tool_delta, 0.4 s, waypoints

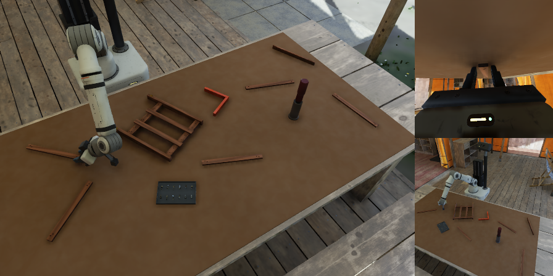R -518 1071 755, -75 64 19, -24 0 -97, 33. Base. Camera 1849, 0 78 62, 100 -1 0

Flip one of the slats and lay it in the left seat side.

R502500502500500500483
